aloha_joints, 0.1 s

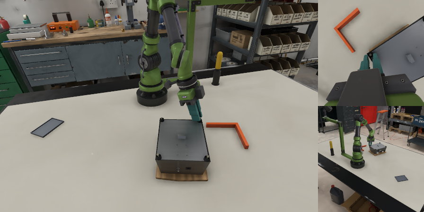R joints -37 10 -30 127 21 41 -76, 350 107 110, 19 25 -95, 76 -65 -2, 14. Camera 825 -128 505, -82 16 -56, 22 97 -4
[-0.651, 0.175, -0.519, 2.210, 0.370, 0.719, -1.327, 0.15]

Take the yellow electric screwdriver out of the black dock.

[-0.650, 0.175, -0.518, 2.210, 0.370, 0.719, -1.328, 0.23]
